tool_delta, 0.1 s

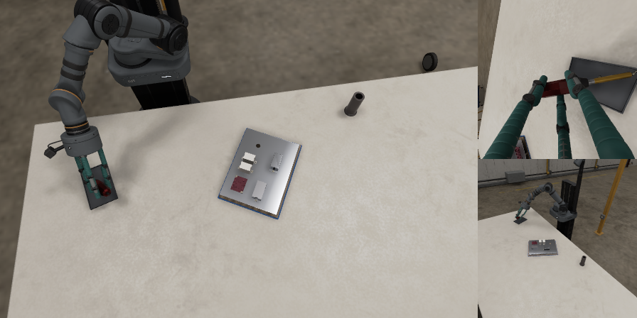R -465 921 298, 8 76 -64, -96 22 15, 45. Base. Camera 1002, -2 92 40, 100 2 0

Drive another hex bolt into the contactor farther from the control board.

R497498496502501497485 B500500500
